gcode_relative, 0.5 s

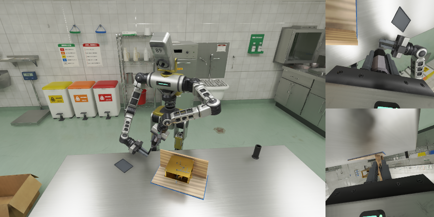R 420 9 807, 0 92 -40, -100 0 0, 12. L 420 76 939, 2 -41 -91, 1 -91 41, 33. Base. Camera 1246 515 1650, -81 -37 -44, -42 91 0

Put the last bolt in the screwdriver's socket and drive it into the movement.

T1 G91 G1 X0.4 Y-13.5 Z6.2 A0.0 B0.0 C0.0 S12.3
T2 G91 G1 X0.0 Y0.1 Z0.8 A-0.1 B0.0 C0.0 S22.7
